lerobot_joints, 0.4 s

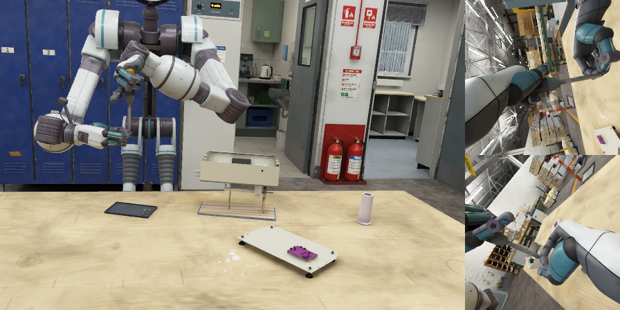R joints 45 16 -9 79 98 -74 23, 741 -53 252, -41 91 -2, 91 40 -14, 0, tips 24 49 133, 28 65 135, 9 55 85. L joints 73 19 -59 111 -9 -87 -7, 788 -6 398, 69 59 -42, -69 72 -11, 0, tips 84 -118 98, 31 -46 90, 8 -50 81. Torso joints 517. Base. Camera 2123 27 532, -95 19 -24, 18 98 6
{"right_j1.pos": 45.3, "right_j2.pos": 15.8, "right_j3.pos": -9.2, "right_j4.pos": 78.9, "right_j5.pos": 98.1, "right_j6.pos": -73.6, "right_j7.pos": 22.5, "right_grip.pos": 0, "right_thumb_x.pos": 24.3, "right_thumb_y.pos": 49.2, "right_thumb_z.pos": 132.9, "right_index_x.pos": 27.8, "right_index_y.pos": 64.7, "right_index_z.pos": 135.0, "right_middle_x.pos": 8.6, "right_middle_y.pos": 54.7, "right_middle_z.pos": 85.4, "left_j1.pos": 72.6, "left_j2.pos": 18.9, "left_j3.pos": -58.7, "left_j4.pos": 110.7, "left_j5.pos": -8.5, "left_j6.pos": -87.0, "left_j7.pos": -7.4, "left_grip.pos": 0, "left_thumb_x.pos": 84.4, "left_thumb_y.pos": -118.0, "left_thumb_z.pos": 98.0, "left_index_x.pos": 30.8, "left_index_y.pos": -46.2, "left_index_z.pos": 90.4, "left_middle_x.pos": 7.5, "left_middle_y.pos": -50.0, "left_middle_z.pos": 80.7, "t1.pos": 517.2, "forward.pos": 0.0, "left.pos": 0.0, "turn_left.pos": 0.0}

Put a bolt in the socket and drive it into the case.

{"right_j1.pos": 45.0, "right_j2.pos": 15.8, "right_j3.pos": -9.3, "right_j4.pos": 79.4, "right_j5.pos": 98.0, "right_j6.pos": -73.5, "right_j7.pos": 22.7, "right_grip.pos": 0, "right_thumb_x.pos": 25.2, "right_thumb_y.pos": 55.6, "right_thumb_z.pos": 130.1, "right_index_x.pos": 29.0, "right_index_y.pos": 58.8, "right_index_z.pos": 132.2, "right_middle_x.pos": 8.6, "right_middle_y.pos": 54.7, "right_middle_z.pos": 81.5, "left_j1.pos": 72.6, "left_j2.pos": 18.9, "left_j3.pos": -58.6, "left_j4.pos": 110.8, "left_j5.pos": -8.3, "left_j6.pos": -87.1, "left_j7.pos": -7.4, "left_grip.pos": 0, "left_thumb_x.pos": 83.1, "left_thumb_y.pos": -117.4, "left_thumb_z.pos": 99.1, "left_index_x.pos": 30.9, "left_index_y.pos": -46.3, "left_index_z.pos": 85.6, "left_middle_x.pos": 7.5, "left_middle_y.pos": -52.4, "left_middle_z.pos": 75.5, "t1.pos": 517.3, "forward.pos": 0.0, "left.pos": -0.1, "turn_left.pos": 0.0}
